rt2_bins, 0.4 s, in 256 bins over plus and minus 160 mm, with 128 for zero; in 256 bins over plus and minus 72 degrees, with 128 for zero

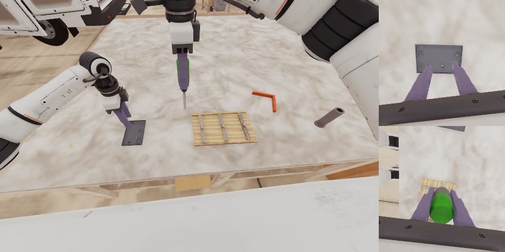R 505 -26 292, 0 0 -100, 100 -1 0, 37. L 521 236 93, -1 4 -100, 99 13 0, 48. Base. Camera 142 -8 555, 56 -6 -82, -11 -99 0

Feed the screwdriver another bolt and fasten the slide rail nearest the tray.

0 128 128 128 128 128 128 201 127 121 122 132 128 185 236 128 128 128
